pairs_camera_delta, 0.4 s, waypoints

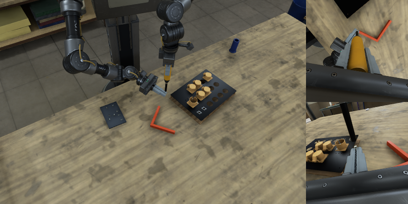R 57 -44 1214, 84 53 -14, -52 68 -52, 2. L 68 -147 1066, -3 60 80, -12 79 -60, 30. Base. Camera 1047, 3 -60 -80

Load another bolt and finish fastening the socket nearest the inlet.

R: position x=+0 y=+0 z=+0 grip=-1 | L: position x=+2 y=+8 z=+10 rotation rx=-0.1 ry=+0.0 rz=+0.0 grip=-30 | base forward=+0 left=+0 turn_left=+0.0
